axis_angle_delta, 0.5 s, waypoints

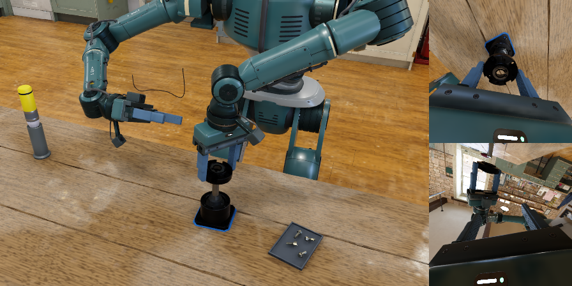R 407 -143 199, 0 100 0, -87 0 -50, 86. L 467 4 137, -1 -9 -100, 83 -55 4, 68. Base. Camera 1140 262 676, -78 -31 -55, -37 93 1

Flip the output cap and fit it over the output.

right position: 0.0 0.0 0.0
left position: 0.3 -0.2 -1.1; rotation: 0.68 -0.09 -0.73 7.4; gripper: 5.5
base: 0.0 0.0 0.0
